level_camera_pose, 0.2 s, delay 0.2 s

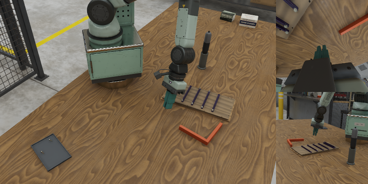R 134 742 793, -21 93 -29, 50 -15 -85, 6. Camera 809, 1 65 76, 100 -1 0
R533686448479593471550485415006

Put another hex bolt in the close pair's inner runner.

R547686469472591469561492421000
